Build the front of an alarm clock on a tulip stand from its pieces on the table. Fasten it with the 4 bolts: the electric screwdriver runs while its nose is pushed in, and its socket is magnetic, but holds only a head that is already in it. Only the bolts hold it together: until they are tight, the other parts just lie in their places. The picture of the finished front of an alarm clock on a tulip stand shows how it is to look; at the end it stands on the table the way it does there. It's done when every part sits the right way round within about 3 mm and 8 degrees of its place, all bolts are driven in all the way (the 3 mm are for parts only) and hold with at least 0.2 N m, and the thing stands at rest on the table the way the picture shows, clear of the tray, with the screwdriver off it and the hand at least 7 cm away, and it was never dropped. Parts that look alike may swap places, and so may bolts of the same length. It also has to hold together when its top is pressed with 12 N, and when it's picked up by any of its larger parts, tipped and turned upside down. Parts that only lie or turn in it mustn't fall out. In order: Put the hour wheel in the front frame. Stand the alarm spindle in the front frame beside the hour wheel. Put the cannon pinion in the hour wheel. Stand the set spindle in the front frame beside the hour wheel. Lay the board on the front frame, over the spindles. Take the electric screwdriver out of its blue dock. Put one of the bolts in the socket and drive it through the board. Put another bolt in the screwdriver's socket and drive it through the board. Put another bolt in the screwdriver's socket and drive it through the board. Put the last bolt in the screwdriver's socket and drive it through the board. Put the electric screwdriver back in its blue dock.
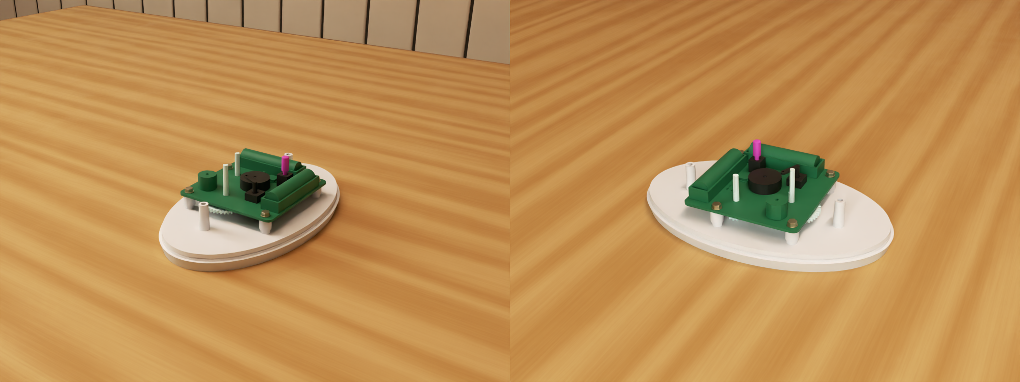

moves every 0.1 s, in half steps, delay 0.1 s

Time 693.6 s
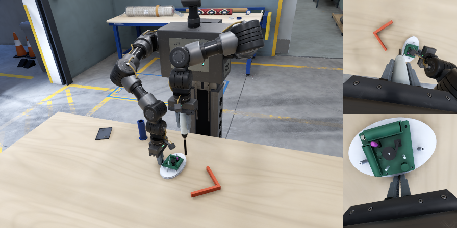C531 R475716489499600501457500410007e441608525 L505652472500600500410500543030e564564474

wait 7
R495500503
R489500504
R483498508
R481498508
R479500508
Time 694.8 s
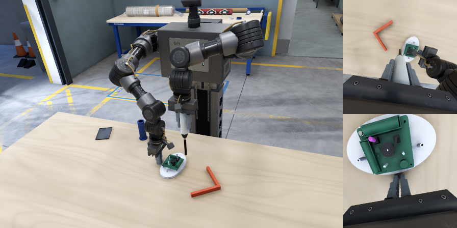C531 R472716490499600501457500410007e438607525 L506652472500600500410500543030e564564474

R479500508
R481500508
R485498507
R489498504
